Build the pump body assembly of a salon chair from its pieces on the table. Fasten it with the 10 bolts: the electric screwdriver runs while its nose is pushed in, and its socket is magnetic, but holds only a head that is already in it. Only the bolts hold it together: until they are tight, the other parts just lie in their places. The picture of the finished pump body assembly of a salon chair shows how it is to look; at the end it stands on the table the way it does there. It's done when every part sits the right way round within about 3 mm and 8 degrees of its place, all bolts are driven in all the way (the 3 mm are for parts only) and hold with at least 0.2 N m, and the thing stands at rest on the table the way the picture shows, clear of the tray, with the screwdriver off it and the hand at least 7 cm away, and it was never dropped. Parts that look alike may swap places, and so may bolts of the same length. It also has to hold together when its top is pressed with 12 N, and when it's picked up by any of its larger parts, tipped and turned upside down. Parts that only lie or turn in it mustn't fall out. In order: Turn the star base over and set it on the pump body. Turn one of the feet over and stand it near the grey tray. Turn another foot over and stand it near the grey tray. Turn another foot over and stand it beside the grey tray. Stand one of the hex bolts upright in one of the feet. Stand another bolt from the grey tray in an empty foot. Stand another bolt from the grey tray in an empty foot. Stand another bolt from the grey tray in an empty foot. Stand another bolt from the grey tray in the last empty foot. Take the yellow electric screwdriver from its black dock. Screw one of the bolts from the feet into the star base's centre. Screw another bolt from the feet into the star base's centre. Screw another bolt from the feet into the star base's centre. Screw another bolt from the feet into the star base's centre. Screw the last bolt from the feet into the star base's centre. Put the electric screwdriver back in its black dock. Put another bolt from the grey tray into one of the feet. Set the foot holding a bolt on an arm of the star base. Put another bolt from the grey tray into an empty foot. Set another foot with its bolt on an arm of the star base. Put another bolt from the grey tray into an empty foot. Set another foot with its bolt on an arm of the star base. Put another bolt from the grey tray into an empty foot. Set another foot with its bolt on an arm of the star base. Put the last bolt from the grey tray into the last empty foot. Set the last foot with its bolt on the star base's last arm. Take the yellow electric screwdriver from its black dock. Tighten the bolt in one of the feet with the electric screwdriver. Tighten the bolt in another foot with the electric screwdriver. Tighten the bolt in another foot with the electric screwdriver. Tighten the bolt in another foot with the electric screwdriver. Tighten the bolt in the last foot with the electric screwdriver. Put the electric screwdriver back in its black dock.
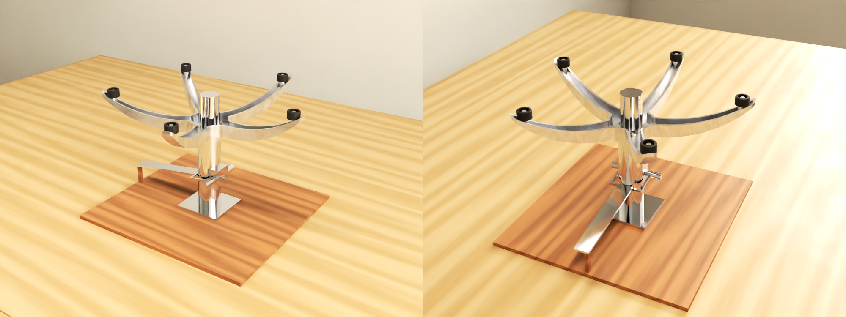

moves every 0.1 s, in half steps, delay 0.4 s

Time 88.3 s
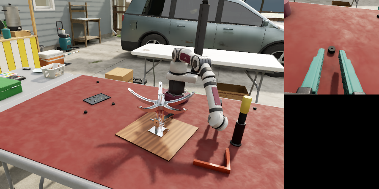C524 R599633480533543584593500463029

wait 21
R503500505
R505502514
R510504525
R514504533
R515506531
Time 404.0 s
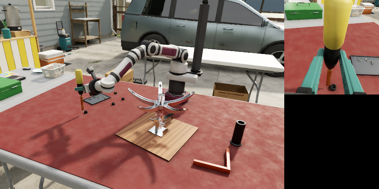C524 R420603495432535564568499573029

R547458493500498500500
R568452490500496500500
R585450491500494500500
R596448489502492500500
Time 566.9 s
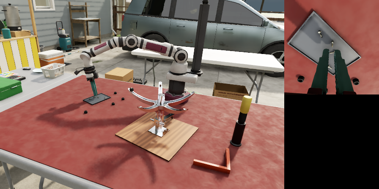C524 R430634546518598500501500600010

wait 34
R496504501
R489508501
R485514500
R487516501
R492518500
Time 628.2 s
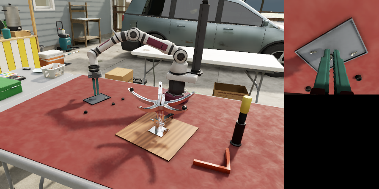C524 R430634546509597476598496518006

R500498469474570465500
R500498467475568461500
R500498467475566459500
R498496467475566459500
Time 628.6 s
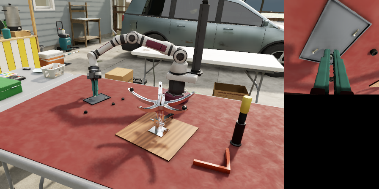C524 R429634540510589455593476472006

R496494466476564457500
R494492466474564454500
R494492466475562452500
R492490465473560452500
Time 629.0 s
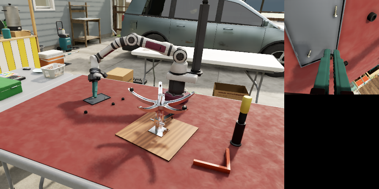C524 R429634534505577436560446440006

R488488466472558449500
R486488467472558449500
R486490467472558449500
R487488470470556449500
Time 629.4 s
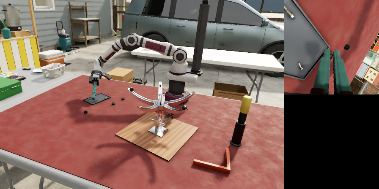C524 R428633527496564424508424436006

R486488472468554447500
R484488473468554447500
R482490473468554448500
R482490475466552448500
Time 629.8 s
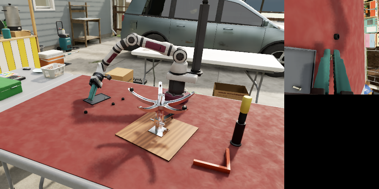C524 R427631521485554417462419455006

R481492477464552448500
R479492476461550449500
R479494478462548453500
R481496477467542459500
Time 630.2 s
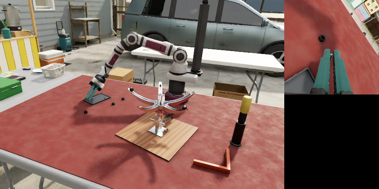C524 R424629514468542415421439500006

R486498476471536466500
R489508477479526476500
R490518481487516484500
R495524488494508492500
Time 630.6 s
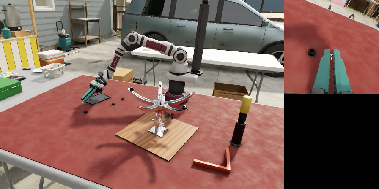C524 R420627510454535419412472538006

R499524496
R500516500
R500508500
hold
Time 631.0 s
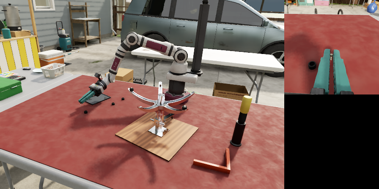C524 R417628504443532424420501560006

hold
hold
hold
hold
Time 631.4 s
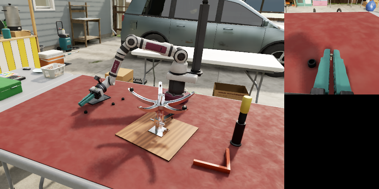C524 R417632504442532425421503561006

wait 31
R507500496
R517500490
R527500482
R534502478
R534502480
R527504484
R515506489
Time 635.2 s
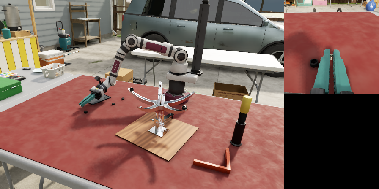C524 R419632503442532425421502562006

R508508494
R502510499
R500508500
R500506500
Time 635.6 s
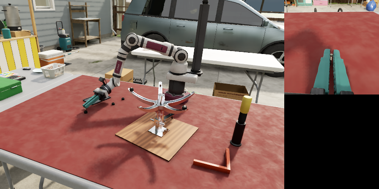C524 R425632499442533425421502562006

R500504498
hold
R499504498
R499504498
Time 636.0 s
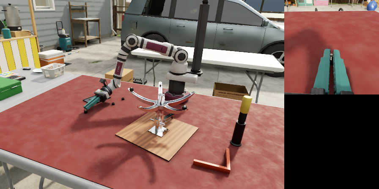C524 R426634498443532425421502561006

R499504498
hold
R500502498
R500502500
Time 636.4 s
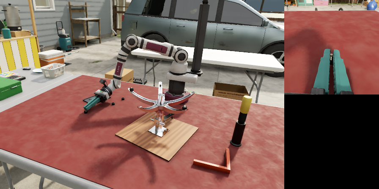C524 R426635498443532425421502561006

hold
hold
hold
hold
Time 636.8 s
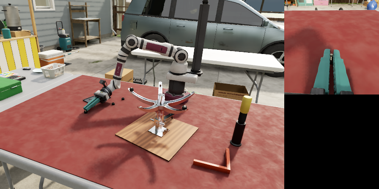C524 R426635497443532425421502561006

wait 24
R500502500
R500504500500500500514
R500502500500500500507
hold
hold
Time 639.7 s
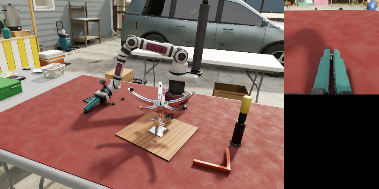C524 R426635497443532425421502561006

hold
hold
hold
R500496500
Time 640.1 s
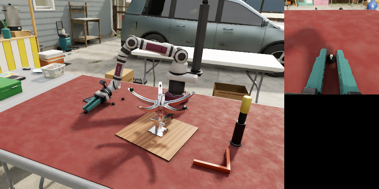C524 R426636497443532425421502561016

R500492500
R500484500
R500476500502500499516
R501472502507498496500
R505474505513494491500
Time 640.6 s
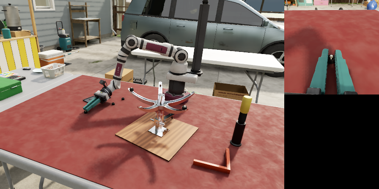C524 R426635497443532425421502561013

R511486515522490487500
R516500525527488484500
R518506527527488484500
R514508524524490487500
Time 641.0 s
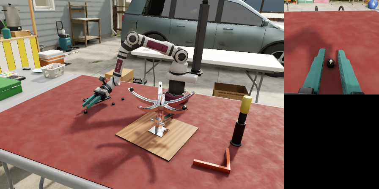C524 R426630498444536426421502561029

R509514515515494491500
R503520505
R502516500
R500506500502500500500
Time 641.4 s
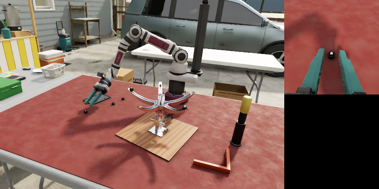C524 R429630502453552429417501555029

hold
hold
hold
hold
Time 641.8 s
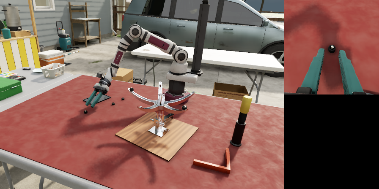C524 R430633504457558431415500553029

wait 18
R495500495
R491502487
R485504478
R483506471
R484510475
R489514485
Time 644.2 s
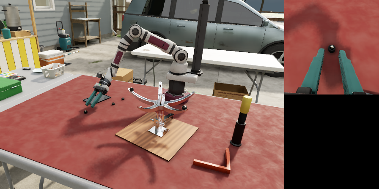C524 R430633504457559431415500553029

R496516493
R499516498
R500514500
R501510502
